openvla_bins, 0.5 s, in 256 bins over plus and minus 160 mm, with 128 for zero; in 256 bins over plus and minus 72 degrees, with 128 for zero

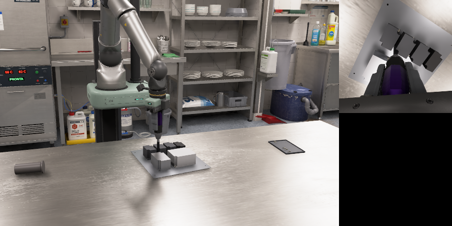R -46 51 1384, 0 95 32, 51 -27 81, 32. Base. Camera 595, 2 -96 -29

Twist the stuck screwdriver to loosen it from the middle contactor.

128 127 128 128 24 94 0 128 128 128
